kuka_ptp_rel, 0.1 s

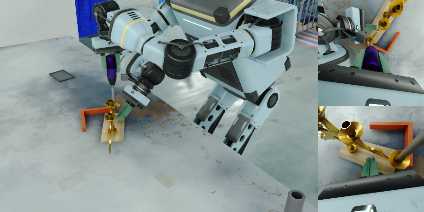R joints 84 14 -83 108 10 -93 82, 519 5 781, 72 2 -70, 3 -100 0, 0. L joints 111 -4 -65 75 73 -113 -27, 510 -59 951, -1 3 -100, 98 -17 -1, 36. Torso joints 363. Base. Camera 1000 1012 1442, -48 -73 -48, -84 54 1

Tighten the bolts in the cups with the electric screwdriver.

R: GRIP(5.0)
L: GRIP(0.3)
